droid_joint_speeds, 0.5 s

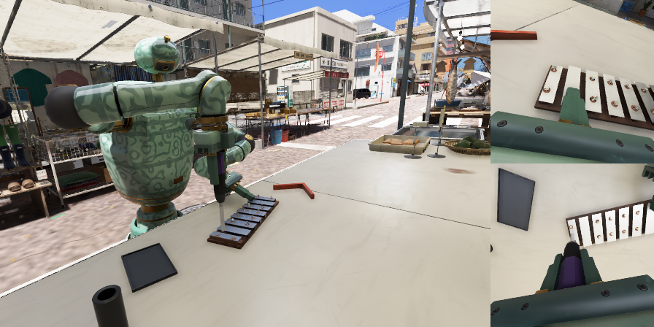R joints 112 50 -92 96 134 -115 82, 542 -278 185, 0 0 -100, -2 100 0, 28. L joints 70 7 -99 104 35 -121 -39, 510 -34 33, 88 0 -47, 0 -100 1, 0. Torso joints 223. Base. Camera 874 -787 374, -43 87 -25, 90 44 -5

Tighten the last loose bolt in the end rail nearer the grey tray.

[-0.05, -0.19, 0.02, -0.39, -0.02, -0.01, -0.14, 0.83, 0.00, 0.00, 0.00, 0.00, 0.00, 0.00, 0.00, 1.00, 0.000, 0.000, 0.000, 0.000]
